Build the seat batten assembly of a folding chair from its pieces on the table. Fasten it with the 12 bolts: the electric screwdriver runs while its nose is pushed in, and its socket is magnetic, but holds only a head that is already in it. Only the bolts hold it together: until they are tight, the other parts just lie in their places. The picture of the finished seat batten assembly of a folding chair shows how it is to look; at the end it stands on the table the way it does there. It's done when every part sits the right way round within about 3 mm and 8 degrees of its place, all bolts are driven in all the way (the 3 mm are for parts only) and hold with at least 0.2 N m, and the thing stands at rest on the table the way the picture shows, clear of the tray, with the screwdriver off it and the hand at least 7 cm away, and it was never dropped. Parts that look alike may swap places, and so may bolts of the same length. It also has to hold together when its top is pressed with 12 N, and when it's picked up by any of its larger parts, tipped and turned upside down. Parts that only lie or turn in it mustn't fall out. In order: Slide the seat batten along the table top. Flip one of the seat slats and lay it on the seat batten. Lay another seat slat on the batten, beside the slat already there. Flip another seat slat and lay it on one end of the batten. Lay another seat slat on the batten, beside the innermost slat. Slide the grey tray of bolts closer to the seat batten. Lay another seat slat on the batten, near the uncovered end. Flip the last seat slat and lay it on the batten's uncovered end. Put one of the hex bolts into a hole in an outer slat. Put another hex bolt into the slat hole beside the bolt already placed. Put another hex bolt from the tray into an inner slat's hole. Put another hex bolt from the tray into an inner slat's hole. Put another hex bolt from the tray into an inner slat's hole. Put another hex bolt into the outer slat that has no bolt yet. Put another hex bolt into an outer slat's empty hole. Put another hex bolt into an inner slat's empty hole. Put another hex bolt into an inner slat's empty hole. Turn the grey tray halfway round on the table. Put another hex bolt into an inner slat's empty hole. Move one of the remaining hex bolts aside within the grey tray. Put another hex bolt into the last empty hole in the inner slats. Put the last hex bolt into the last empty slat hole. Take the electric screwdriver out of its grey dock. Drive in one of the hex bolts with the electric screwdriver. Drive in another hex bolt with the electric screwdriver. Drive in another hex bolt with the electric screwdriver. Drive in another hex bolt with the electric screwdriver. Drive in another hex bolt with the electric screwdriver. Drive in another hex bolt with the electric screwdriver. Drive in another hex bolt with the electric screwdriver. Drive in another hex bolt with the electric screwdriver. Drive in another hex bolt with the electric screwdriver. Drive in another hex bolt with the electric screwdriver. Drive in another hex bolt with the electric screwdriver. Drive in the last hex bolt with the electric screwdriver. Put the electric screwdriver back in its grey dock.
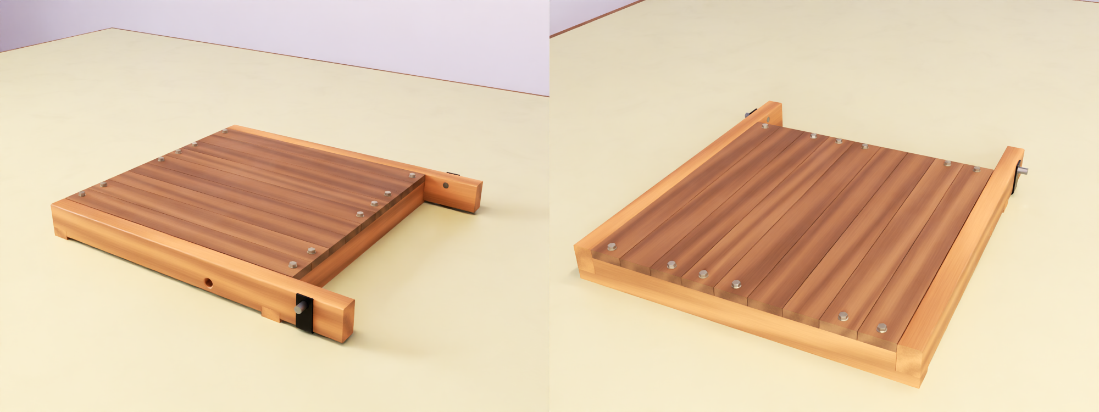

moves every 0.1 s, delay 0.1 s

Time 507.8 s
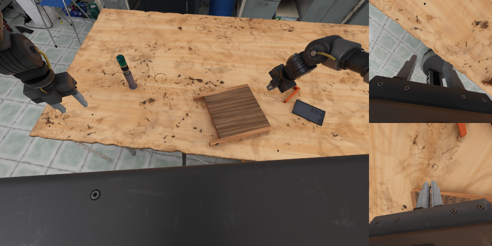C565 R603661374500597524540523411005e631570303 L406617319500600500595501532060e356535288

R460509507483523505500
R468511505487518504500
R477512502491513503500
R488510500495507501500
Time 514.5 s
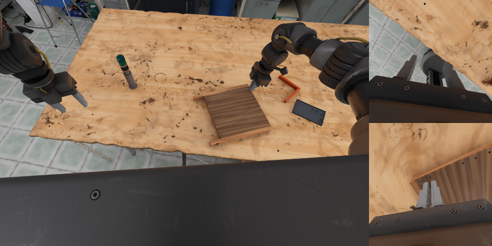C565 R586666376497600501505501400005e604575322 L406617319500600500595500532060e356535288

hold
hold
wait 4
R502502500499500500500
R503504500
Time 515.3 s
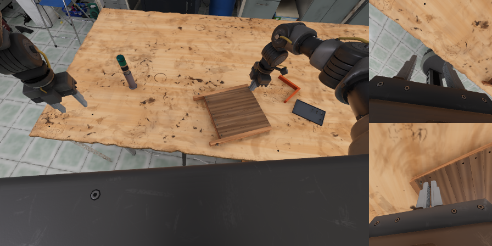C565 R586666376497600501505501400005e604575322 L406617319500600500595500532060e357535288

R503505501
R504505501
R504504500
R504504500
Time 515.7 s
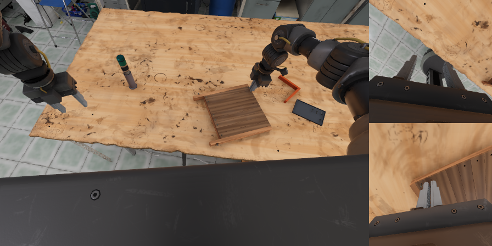C565 R587668377497600500505500400004e602576322 L406617319500600500595500532060e357535288

R503504500
R502504500
R500500500
R501500500
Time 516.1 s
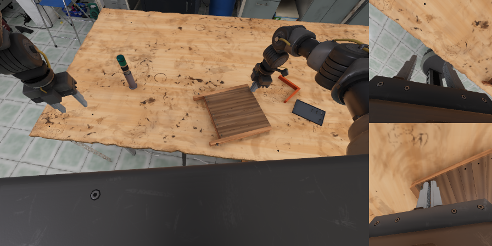C565 R588669377496600500505500400004e603577323 L406617320500600500595500532060e357535289

hold
hold
R500500500
hold
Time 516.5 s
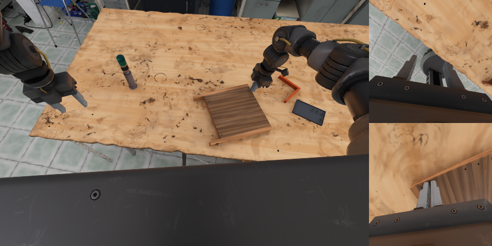C565 R588669377497600500505500400004e603577322 L406617319500600500595500532060e357535288

hold
hold
R500501500500500501500
R499502500
hold
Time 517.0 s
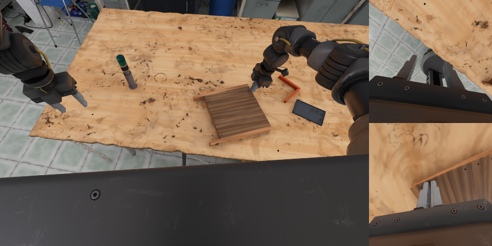C565 R588669377496600500505500400004e602577322 L406617319500600500595500532060e357535288

R498502500
R497503499
hold
R497503499
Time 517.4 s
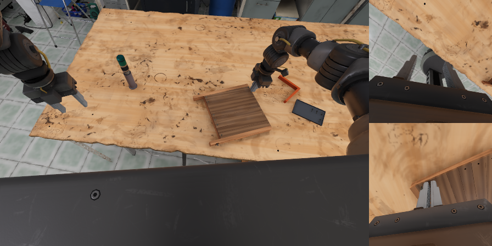C565 R588669377497600500505500400004e602577322 L406617319500600500595500532060e357535288

R497504499500500503500
R497504499499499506500
R498504499499499511500
R500504500499500516500
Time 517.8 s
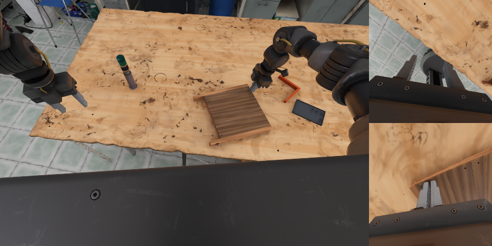C565 R588669377493600500506501400004e603577322 L406617320500600500595500532060e357535289

R502503500498500519500
R502504498498500520500
R501502500499500514500
R500500501
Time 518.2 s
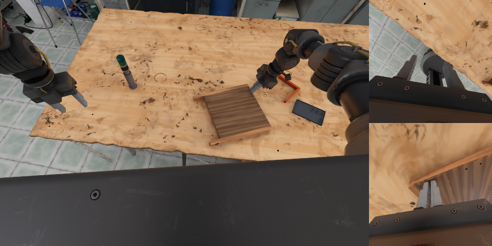C565 R588671376464593498505500400004e595579324 L405617319500600500595500532060e356535288

R500498501500500501500
hold
hold
R500500500
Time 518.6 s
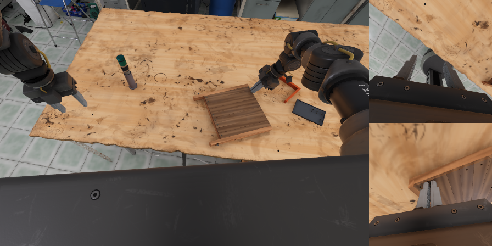C565 R588670376462593498505500400004e594579325 L406617319500600500595500532060e357535288

hold
R499502500
hold
hold
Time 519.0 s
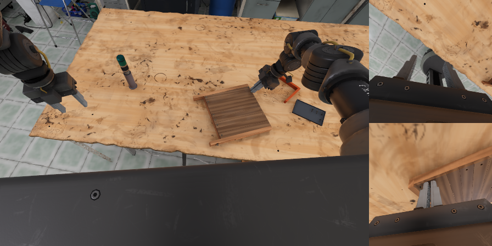C565 R588671376462593498505500400004e594579325 L406617319500600500595500532060e357535288

hold
R500500501500500500514
R500500501500500500509
hold
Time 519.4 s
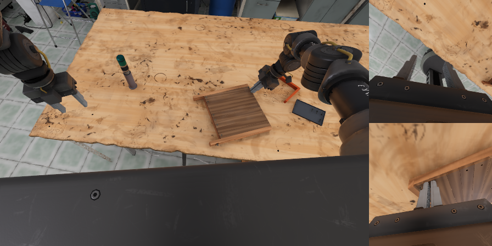C565 R588671376462593498506500400004e594580325 L406617319500600500595500532060e356535288

hold
hold
hold
hold
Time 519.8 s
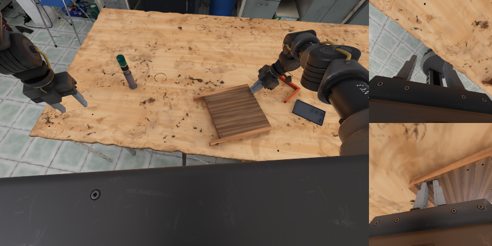C565 R588671377462593498505500400013e594580325 L406617319500600500595500532060e357535288

hold
hold
hold
hold
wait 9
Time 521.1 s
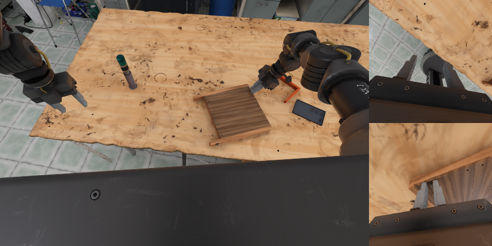C565 R588671377462593498505500400013e594580325 L406617319500600500595500532060e357535288

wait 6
R500498499
R500494499e515496496
R505490497501499498500
R512487494503497496500
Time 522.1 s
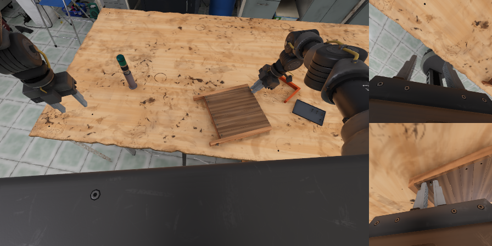C565 R589669376463593498506500400013e596579324 L406617319500600500595500532060e357535288

R523485491506493492500
R532484489508491489500
R540488486510488486500e549486469
R547493483511486484500
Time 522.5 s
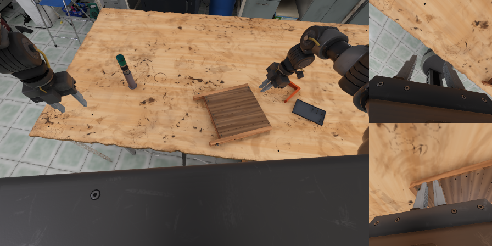C565 R601663372478597505519509402013e621574311 L406617319500600500595500532060e356535288

R550496482512485482500
R553497482512486482500
R553498481513486482500
R553499480513485482500
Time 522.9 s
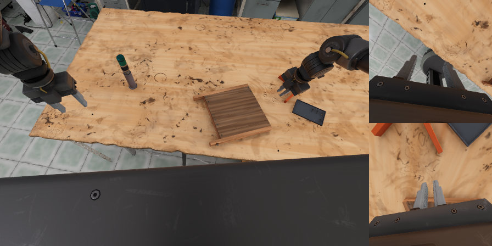C565 R621661365499598518540517410013e633571300 L406617319500600500595500532060e357535288

R551501480512485481500
R549503481512485481500
R547505482512486482500
R546507483513486482504
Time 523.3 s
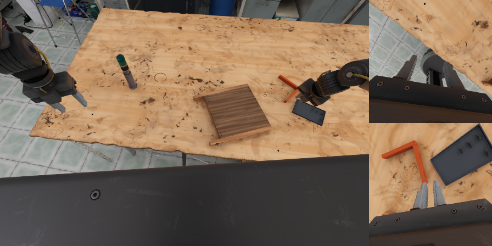C565 R644663356521590539565517426013e648567279 L406617319500600500595500532060e357535288

R546509482513485482500
R545510483513486483507
R545512483512487483500
R543514484511487484506
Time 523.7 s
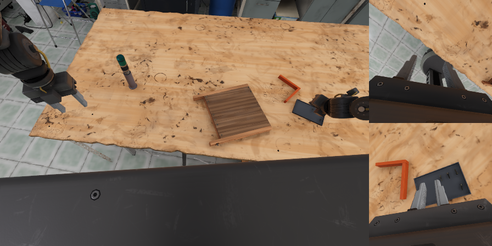C565 R663667349532574558582509443020e652567266 L406617319500600500595500532060e356535288

R534514488510489487500
R525514491508491490500
R515512494505494493500
R507509497
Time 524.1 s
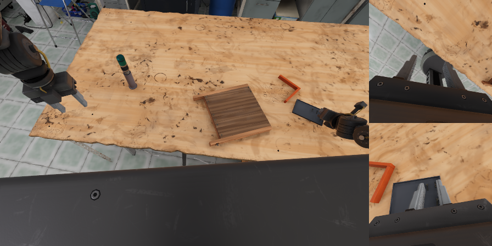C565 R674672344535563570589501455026e651573264 L406617319500600500595500532060e356535288

R502506499
R500503500501500500505
hold
hold
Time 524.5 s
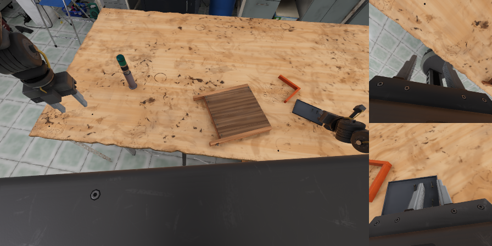C565 R675674344535561571589501455031e651575264 L406617319500600500595500532060e357535288

R500499500500500500497
hold
hold
R500500500
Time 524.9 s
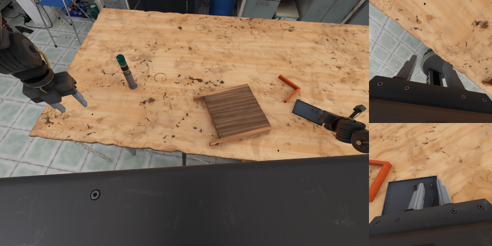C565 R675674344535561571589501455028e651575264 L406617319500600500595500532060e357535288

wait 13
R501500501500499500481
R502501503
R503502504500498499500
R503502505499497499500
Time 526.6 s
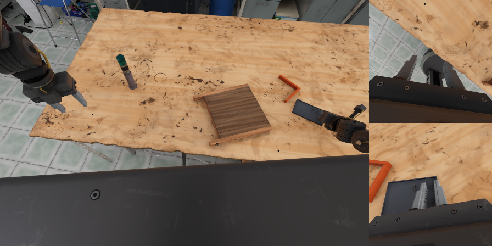C565 R675674345534561571590501456009e650576265 L406617319500600500595500532060e356535288

R502503504499497500500
R501503504500498500500
R501503502
R500504500500499500500
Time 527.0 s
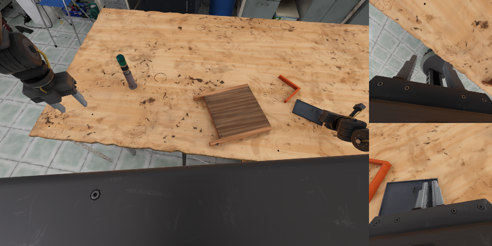C565 R676675347532561572591500460009e650577266 L406617319500600500595500532060e356535288

R500504499
R500505499
R500505499
R499505500
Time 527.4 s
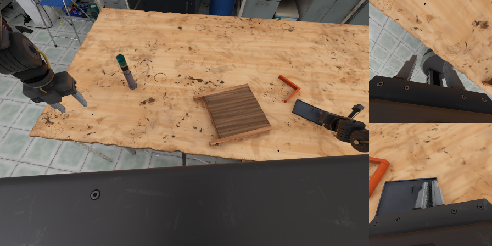C565 R676677346531562572592500460009e649578266 L406617319500600500595500532060e356535288

R500500500
hold
R500500500
hold
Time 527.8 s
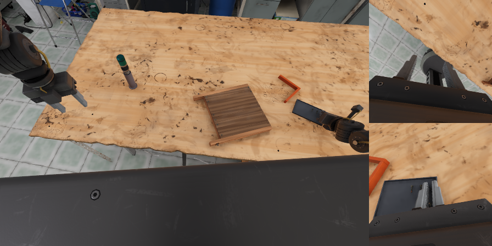C565 R676677346531562572592500460009e649579266 L406617319500600500595500532060e357535288

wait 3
R500500500500501500500
R499500501500504500500
R497499502500508500500
R496500502500510501500
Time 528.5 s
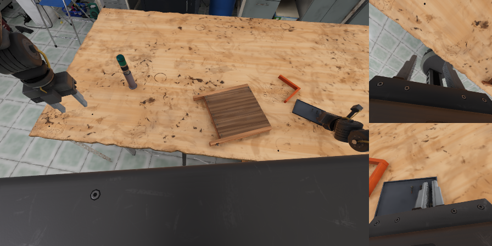C565 R676677346534562571590500457009e649579266 L406617319500600500595500532060e356535288

R497500502500510500500
R498499502500507500500
R499500501
R501502500
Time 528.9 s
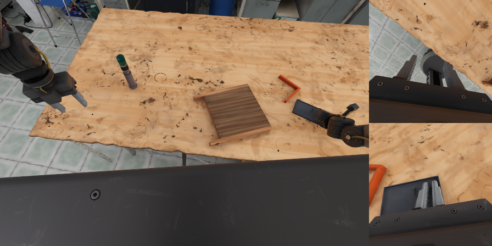C565 R675677347542562567584501446009e649579268 L406617319500600500595500532060e357535288

R501504499
R500503499
hold
hold
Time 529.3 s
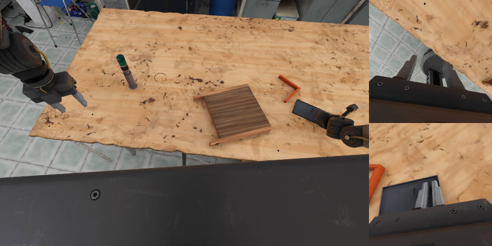C565 R675678347542562567584500446009e648580268 L406617319500600500595500532060e357535288

R500501501500500500491
hold
hold
R500501500
hold
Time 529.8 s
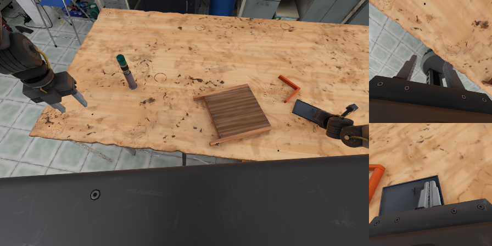C565 R675678347542562566584500446000e648580268 L406617319500600500595500532060e357535288

hold
hold
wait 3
R500501500500500500514
R500501500500500500513
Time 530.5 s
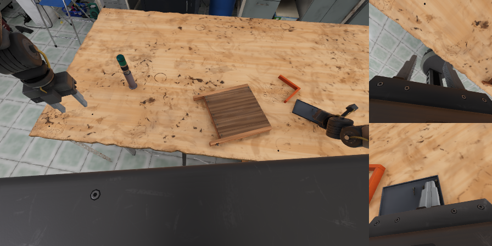C565 R675678347542561567584500446000e648580268 L406617319500600500595500532060e357535288

hold
hold
hold
hold
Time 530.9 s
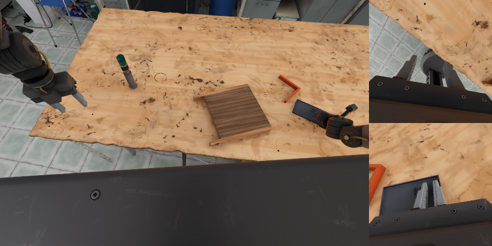C565 R675678347542561567584500446013e648580268 L406617319500600500595500532060e357535288

hold
hold
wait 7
R501498499
R501495498499500500507
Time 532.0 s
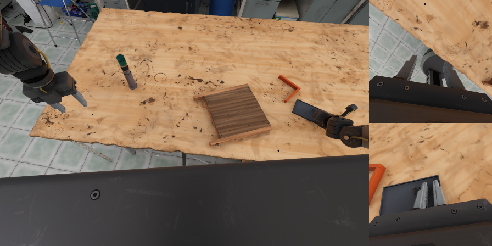C565 R675678347542561567584501446013e648580268 L406617319500600500595500532060e357535288

R501491497
R499490496500500500513
R497491494
R496493494
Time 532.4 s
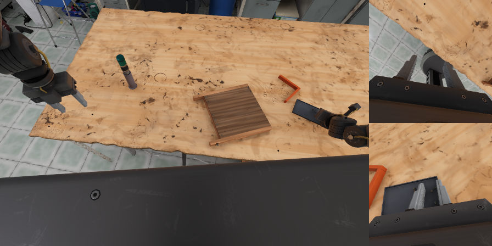C565 R675675346542562566584500446028e650576266 L406617319500600500595500532060e356535288

R497497496
hold
R500500500
hold
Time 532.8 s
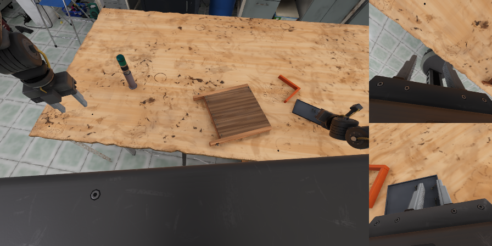C565 R674674344542562566584500446028e650575265 L406617319500600500595500532060e356535288

hold
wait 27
R502498502500502501500
R506495505499504502500
R511490510497509503500
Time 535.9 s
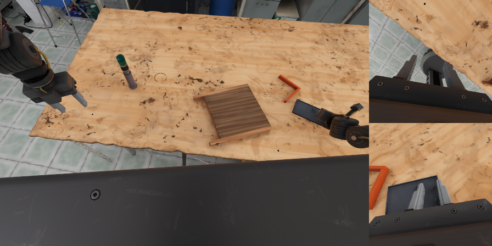C565 R675673345543563565583501444028e651575265 L406617319500600500595500532060e356535288

R515485514496514504500
R516482517495520505500
R514481517495526505500
R507487510496529503500
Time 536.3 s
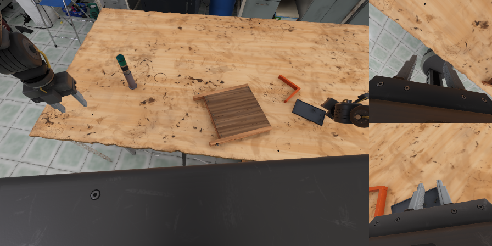C565 R681666352554569548565502424028e649573271 L406617319500600500595500532060e356535288

R499494501497530500500
R491504491499528496500
R483512485501526493500
R480517482502521492500
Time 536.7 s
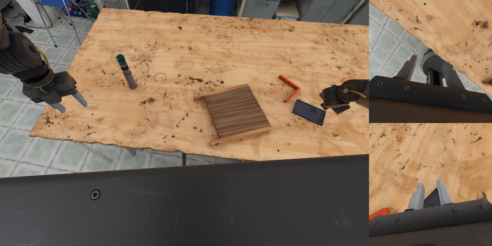C565 R678667349570568522530500405028e642580282 L406617319500600500595500532060e357535288

R481517483502516493500
R486515487501511496500e484518512
R493512492500506498500
R498506497
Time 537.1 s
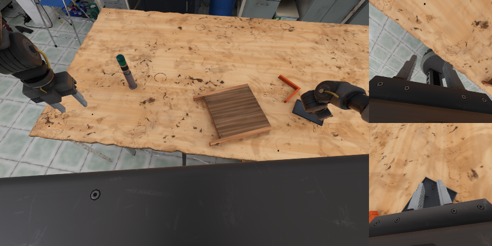C565 R673673344577562511514501401028e636588287 L406617319500600500595500532060e357535288

hold
hold
hold
R500500500
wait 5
R500500500500500500483
R501501500
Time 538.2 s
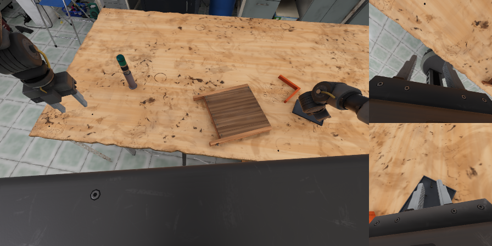C565 R672674344577562511514500401028e635588287 L406617319500600500595500532060e356535288

R503502500
R504503500
R504503500500501500500
R503503501
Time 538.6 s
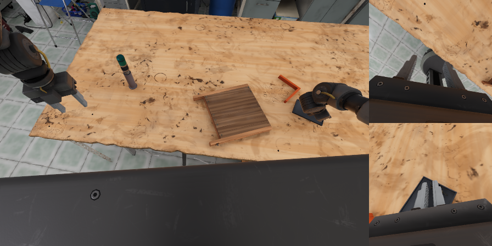C565 R674675344577562511513500401011e635588287 L406617319500600500595500532060e356535288

R504503501
R504503501
R503504501
R501505501500501500500
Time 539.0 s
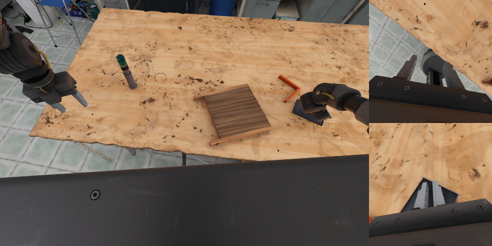C565 R676676344578562510513500401011e634589288 L406617319500600500595500532060e356535288

R499505501
R499505501
R500505500
R500505499
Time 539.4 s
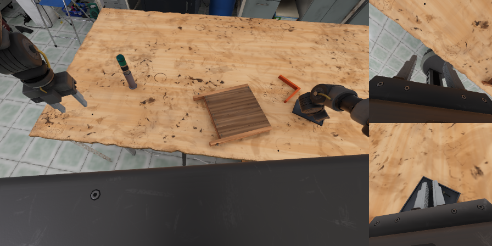C565 R675678345578562509512500401011e633591289 L406617319500600500595500532060e357535288

R500500500
hold
hold
hold
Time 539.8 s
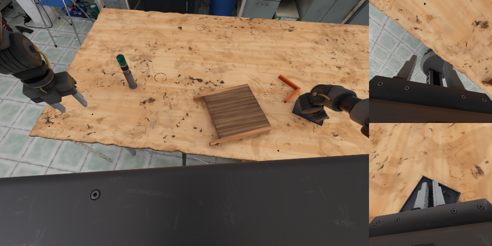C565 R675678345578562509512500401011e632591289 L406617319500600500595500532060e356535288

hold
hold
R500500499500500500489
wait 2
R500500500
